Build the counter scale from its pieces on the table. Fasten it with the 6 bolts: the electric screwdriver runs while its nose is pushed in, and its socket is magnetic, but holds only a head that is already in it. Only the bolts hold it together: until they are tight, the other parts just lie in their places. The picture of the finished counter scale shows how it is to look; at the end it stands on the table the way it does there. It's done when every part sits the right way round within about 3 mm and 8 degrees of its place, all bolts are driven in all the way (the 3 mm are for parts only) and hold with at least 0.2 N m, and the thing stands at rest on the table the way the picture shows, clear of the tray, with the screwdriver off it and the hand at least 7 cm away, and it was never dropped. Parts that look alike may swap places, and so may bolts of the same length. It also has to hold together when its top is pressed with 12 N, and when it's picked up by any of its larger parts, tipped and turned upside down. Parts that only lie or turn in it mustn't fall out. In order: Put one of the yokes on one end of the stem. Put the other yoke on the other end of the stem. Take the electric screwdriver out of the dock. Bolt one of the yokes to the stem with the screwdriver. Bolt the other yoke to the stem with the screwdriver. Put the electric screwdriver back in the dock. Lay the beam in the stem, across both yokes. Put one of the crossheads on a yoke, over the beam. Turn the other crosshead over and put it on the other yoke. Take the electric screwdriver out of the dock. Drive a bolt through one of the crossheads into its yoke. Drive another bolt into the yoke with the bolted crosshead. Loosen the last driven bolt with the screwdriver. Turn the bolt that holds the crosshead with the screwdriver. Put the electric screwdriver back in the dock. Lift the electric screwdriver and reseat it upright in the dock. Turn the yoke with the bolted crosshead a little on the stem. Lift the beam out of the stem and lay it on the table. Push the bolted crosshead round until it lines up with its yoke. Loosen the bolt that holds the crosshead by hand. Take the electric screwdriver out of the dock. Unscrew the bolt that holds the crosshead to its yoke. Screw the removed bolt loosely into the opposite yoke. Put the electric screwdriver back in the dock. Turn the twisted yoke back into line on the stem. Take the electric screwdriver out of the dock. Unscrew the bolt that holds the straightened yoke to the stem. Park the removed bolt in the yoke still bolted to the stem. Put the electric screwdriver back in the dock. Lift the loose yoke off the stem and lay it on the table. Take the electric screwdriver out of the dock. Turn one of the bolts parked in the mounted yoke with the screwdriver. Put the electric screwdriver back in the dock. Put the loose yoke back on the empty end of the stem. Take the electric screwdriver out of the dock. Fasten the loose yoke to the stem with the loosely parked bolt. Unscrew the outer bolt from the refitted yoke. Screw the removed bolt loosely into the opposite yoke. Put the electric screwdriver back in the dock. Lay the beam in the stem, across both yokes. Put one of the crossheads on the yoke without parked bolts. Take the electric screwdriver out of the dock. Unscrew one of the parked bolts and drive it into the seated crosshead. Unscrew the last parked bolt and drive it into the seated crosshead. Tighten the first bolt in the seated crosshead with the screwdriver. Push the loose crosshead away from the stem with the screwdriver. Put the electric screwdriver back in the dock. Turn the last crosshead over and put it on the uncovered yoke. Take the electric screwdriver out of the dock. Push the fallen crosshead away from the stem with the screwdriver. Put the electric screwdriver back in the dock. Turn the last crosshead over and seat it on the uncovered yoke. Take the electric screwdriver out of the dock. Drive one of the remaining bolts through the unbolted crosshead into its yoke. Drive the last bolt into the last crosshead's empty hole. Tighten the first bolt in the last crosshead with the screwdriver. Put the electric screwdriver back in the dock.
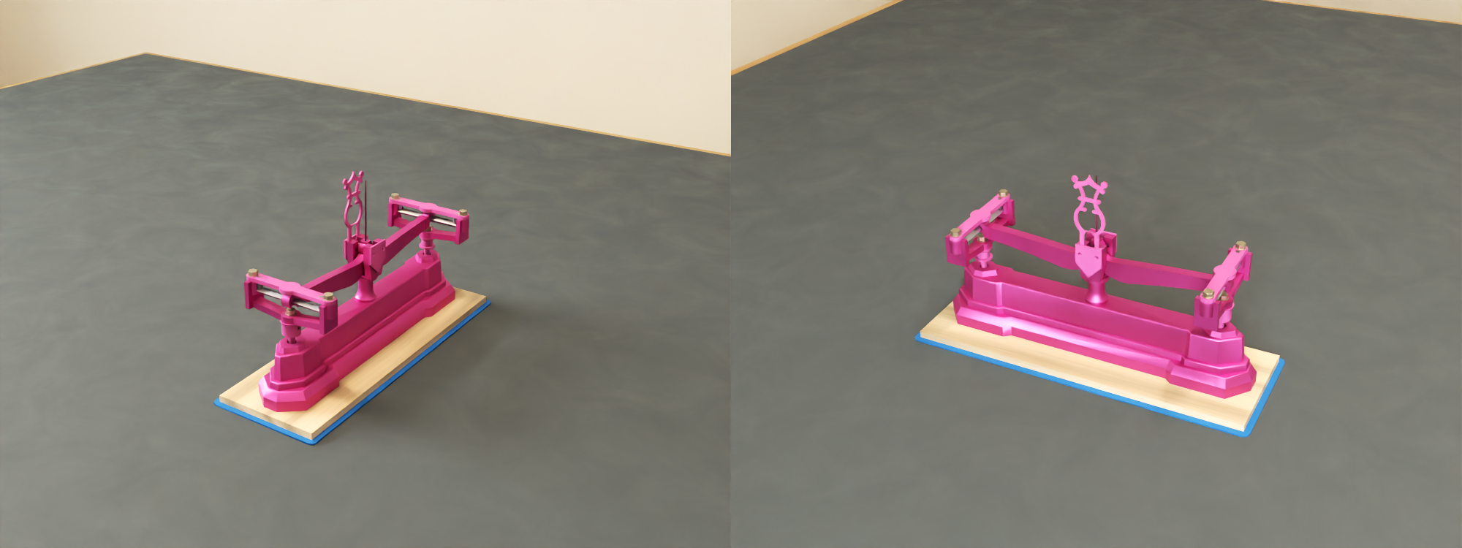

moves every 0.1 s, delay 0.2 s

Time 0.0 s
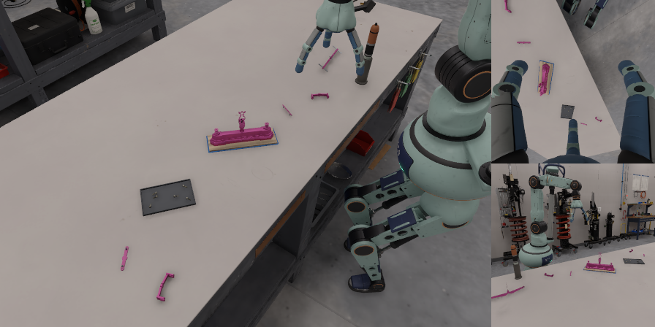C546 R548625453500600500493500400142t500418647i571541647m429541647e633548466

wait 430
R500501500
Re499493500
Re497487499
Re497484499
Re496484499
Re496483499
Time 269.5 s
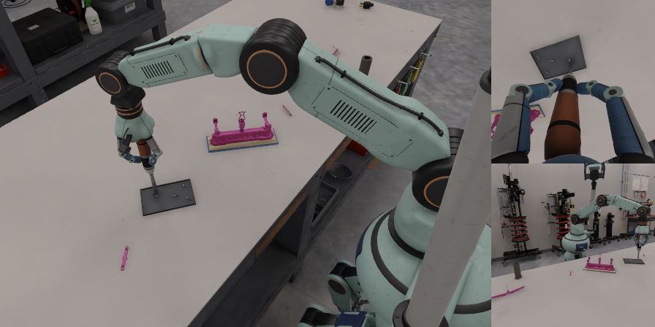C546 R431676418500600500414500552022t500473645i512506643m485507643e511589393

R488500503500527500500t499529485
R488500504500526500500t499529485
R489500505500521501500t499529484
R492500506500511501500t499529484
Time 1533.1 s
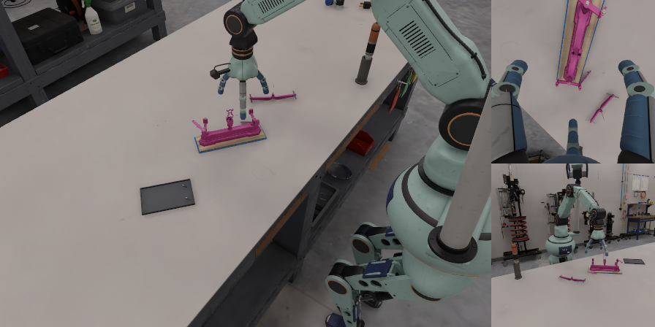C546 R494675483500600500488500599142t500418647i571541647m429541647e558569444

R488492504500466500500
R489492504500466500500
R489492504499467500500
R489492504499467500500
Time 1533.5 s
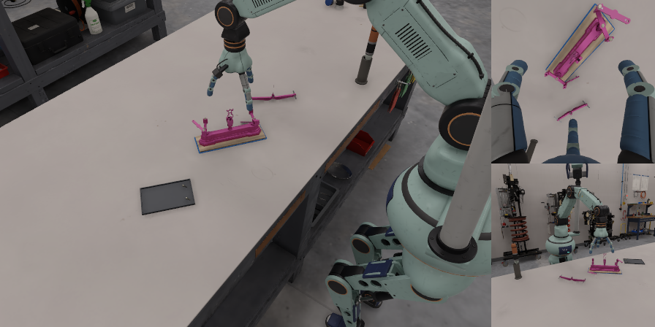C546 R489671485501600500440501580142t500418647i571541647m429541647e556573444

R489493503499467500500
R488494503500467500500
R488494504500466500500
R489494505499466500500
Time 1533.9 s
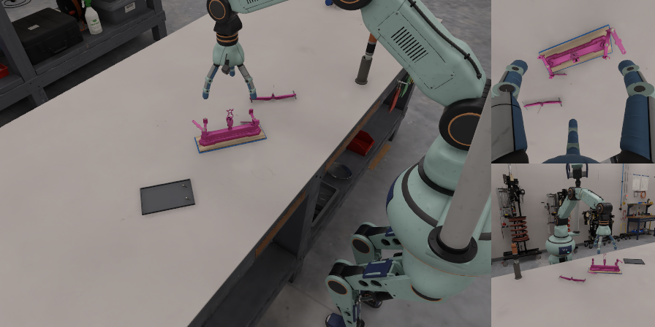C546 R484668486502600498412502547142t500418647i571541647m429541647e554575445

R490494506499467500500
R489495505499467500500
R488494504499467501500
R489495504500467501500
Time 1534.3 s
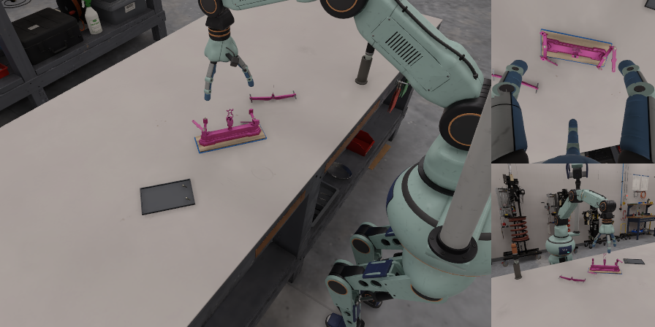C546 R479665488502600498400502490142t500418647i571541647m429541647e550582447

R489495504500467501500
R488496504500466501500
R489497504500466501500
R489497504500467501500
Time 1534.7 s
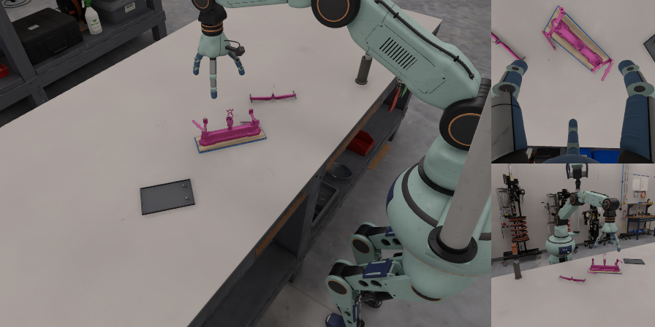C546 R474663490502600498415501448142t500418647i571541647m429541647e548586448

R489497503500468501500
R490498503500471501500
R492498504501475501500
R494498503501482501500
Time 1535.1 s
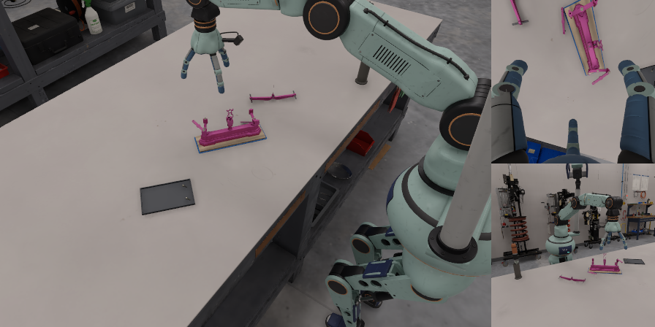C546 R469661491501600499456499410142t500418647i571541647m429541647e544596449

R496498501500488501500
hold
R500500501500499500500
hold
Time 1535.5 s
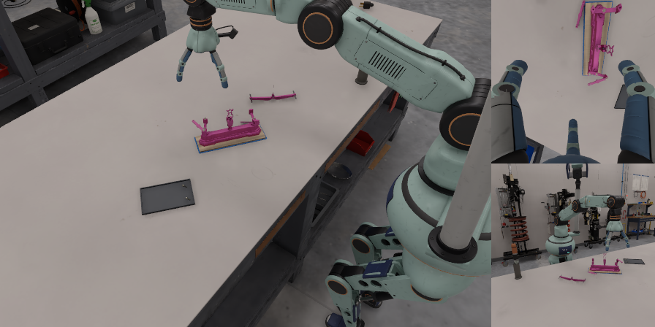C546 R467660492500600499479499402142t500418647i571541647m429541647e542599450

hold
hold
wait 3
B500503500
B500509500
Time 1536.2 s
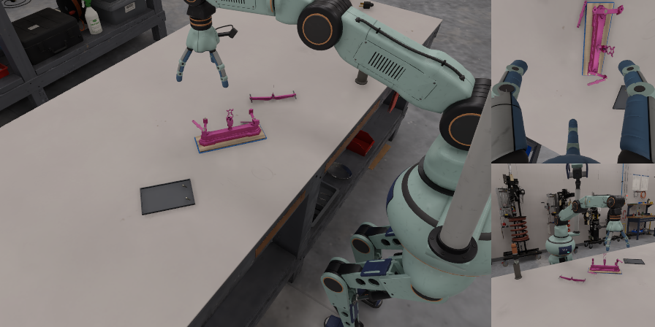C546 R467661493500600499479499402142t500418647i571541647m429541647e542600450

B499515499
B499522499
B499527499
B499531499
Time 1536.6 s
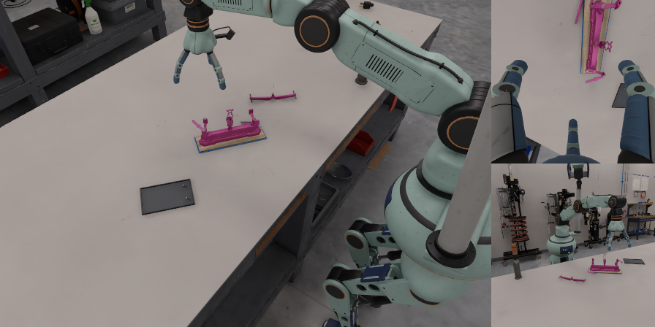C546 R464661489500600499479499402142t500418647i571541647m429541647e541600447

B499532499
B499533499
B499531499
B499529500
